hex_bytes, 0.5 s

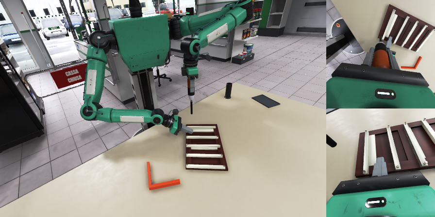R 91 620 682, 85 52 -10, -11 0 -99, 0. L 106 381 751, 0 100 -1, 6 -1 -100, 36. Base. Camera 643, -6 55 83, 99 11 0

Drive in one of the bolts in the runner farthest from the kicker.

800800800800800800FFF70E8BEA6B80F803783C39800800800
